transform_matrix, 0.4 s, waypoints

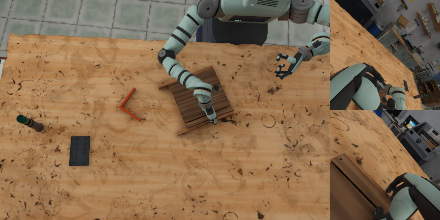R 655 -176 37, -4 4 -100, 90 44 -1, 21, tips 14 16 91, 13 64 92, 6 37 61. L 507 38 359, 0 -100 0, -87 0 50, 25, tips 13 -13 91, 13 -65 92, 5 -36 62. Base. Camera 1000 -395 1466, -25 -1 -97, -5 100 1
right matrix: -0.434 0.900 -0.035 0.655 0.899 0.436 0.040 -0.176 0.052 -0.014 -0.999 0.037; gripper: 0.021; thumb: 0.014 0.016 0.091; index: 0.013 0.064 0.092; middle: 0.006 0.037 0.061
left matrix: 0.496 -0.868 -0.005 0.507 -0.003 0.004 -1.000 0.038 0.868 0.496 0.000 0.359; gripper: 0.025; thumb: 0.013 -0.013 0.091; index: 0.013 -0.065 0.092; middle: 0.005 -0.036 0.062
base: 0.000 0.000 0.000

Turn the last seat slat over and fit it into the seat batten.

right matrix: -0.434 0.900 -0.035 0.642 0.899 0.435 0.046 -0.147 0.057 -0.012 -0.998 0.088; thumb: 0.013 0.016 0.091; index: 0.014 0.063 0.092; middle: 0.006 0.037 0.062
left matrix: 0.496 -0.868 -0.005 0.506 -0.003 0.004 -1.000 0.039 0.868 0.496 0.000 0.359; middle: 0.005 -0.037 0.062
